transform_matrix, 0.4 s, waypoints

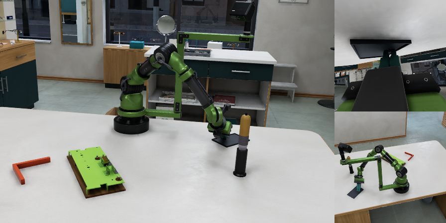R 56 438 21, -70 25 -67, -33 -94 0, 6. Camera 1586 345 612, -95 -10 -31, -12 99 4
matrix: 0.629 -0.330 -0.704 0.056 -0.220 -0.944 0.247 0.438 -0.746 0.000 -0.666 0.021; gripper: 0.006

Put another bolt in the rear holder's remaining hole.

matrix: 0.637 -0.297 -0.711 0.188 -0.203 -0.955 0.218 0.354 -0.744 0.006 -0.668 0.041; gripper: 0.000
